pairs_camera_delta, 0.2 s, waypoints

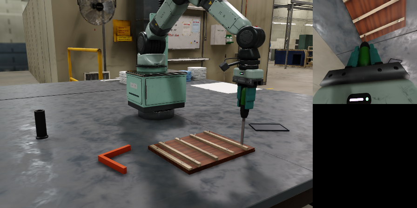R 306 1 881, 0 97 23, -37 -21 91, 29. Camera 371, 0 -97 -22

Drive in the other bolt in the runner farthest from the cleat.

position x=-1 y=-2 z=-1 rotation rx=+0.0 ry=+3.5 rz=+0.9 grip=-29
